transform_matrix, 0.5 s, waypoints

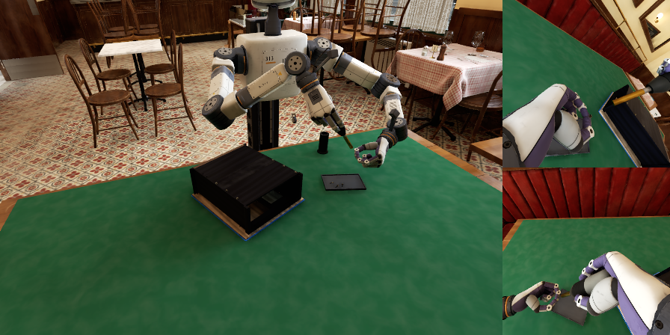R 614 7 1033, -3 60 -80, 94 -25 -22, 26, tips 15 23 124, 24 62 125, 6 65 125, -11 43 56, -22 41 51. L 600 106 870, -27 -93 -23, -95 22 22, 0, tips 18 -38 106, 19 -51 107, 6 -45 64, -10 -42 58, -22 -41 52. Base. Camera 1361 -492 1441, -80 22 -55, 29 96 -4
right matrix: 0.333 0.942 -0.029 0.614 0.763 -0.251 0.595 0.007 0.554 -0.220 -0.803 1.033; gripper: 0.026; thumb: 0.015 0.023 0.124; index: 0.024 0.062 0.125; middle: 0.006 0.065 0.125; ring: -0.011 0.043 0.056; little: -0.022 0.041 0.051
left matrix: 0.150 -0.951 -0.271 0.600 -0.277 0.223 -0.935 0.106 0.949 0.215 -0.230 0.870; gripper: 0.000; thumb: 0.018 -0.038 0.106; index: 0.019 -0.051 0.107; middle: 0.006 -0.045 0.064; ring: -0.010 -0.042 0.058; little: -0.022 -0.041 0.052
base: 0.000 0.000 0.000

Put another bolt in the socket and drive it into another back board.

right matrix: 0.333 0.943 -0.029 0.614 0.763 -0.251 0.595 0.007 0.554 -0.220 -0.803 1.034; gripper: 0.011; thumb: 0.018 0.047 0.117; index: 0.021 0.050 0.121; middle: 0.006 0.052 0.119; ring: -0.011 0.044 0.055; little: -0.021 0.041 0.051
left matrix: 0.202 -0.933 -0.297 0.603 -0.126 0.276 -0.953 0.104 0.971 0.230 -0.062 0.876; thumb: 0.018 -0.040 0.105; index: 0.020 -0.048 0.105; ring: -0.010 -0.042 0.057; little: -0.021 -0.040 0.053
